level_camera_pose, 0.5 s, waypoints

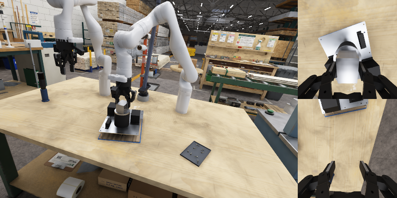R -400 201 760, 0 100 0, -18 0 -98, 62. L -101 334 695, 0 100 0, -95 0 32, 53. Camera 501, 4 39 92, 99 -10 0
R400550440500600500482500402062 L475583424500600500405500532053

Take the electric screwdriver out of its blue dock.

R379554455500600500469500405058 L477567423500600501408500540053
